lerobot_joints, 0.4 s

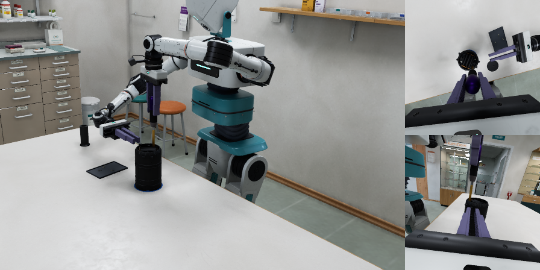R joints 42 39 -64 69 -30 73 -108, 440 -60 158, -17 98 -8, 98 18 0, 13. L joints 110 21 -96 100 -71 88 -102, 408 41 307, 1 -1 -100, 0 -100 0, 35. Torso joints 402. Base. Camera 1179 1447 805, -55 -76 -35, -82 57 4
{"right_j1.pos": 42.4, "right_j2.pos": 39.2, "right_j3.pos": -64.1, "right_j4.pos": 68.7, "right_j5.pos": -30.1, "right_j6.pos": 73.0, "right_j7.pos": -108.5, "right_grip.pos": 10, "left_j1.pos": 110.3, "left_j2.pos": 20.7, "left_j3.pos": -95.6, "left_j4.pos": 100.4, "left_j5.pos": -70.9, "left_j6.pos": 88.3, "left_j7.pos": -101.5, "left_grip.pos": 27, "t1.pos": 401.8, "forward.pos": 0.0, "left.pos": 0.0, "turn_left.pos": 0.0}

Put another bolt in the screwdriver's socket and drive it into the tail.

{"right_j1.pos": 42.3, "right_j2.pos": 39.2, "right_j3.pos": -64.1, "right_j4.pos": 68.8, "right_j5.pos": -30.1, "right_j6.pos": 72.9, "right_j7.pos": -108.5, "right_grip.pos": 10, "left_j1.pos": 110.1, "left_j2.pos": 20.8, "left_j3.pos": -95.6, "left_j4.pos": 100.5, "left_j5.pos": -71.1, "left_j6.pos": 88.2, "left_j7.pos": -101.6, "left_grip.pos": 0, "t1.pos": 401.8, "forward.pos": -0.1, "left.pos": 0.0, "turn_left.pos": 0.0}
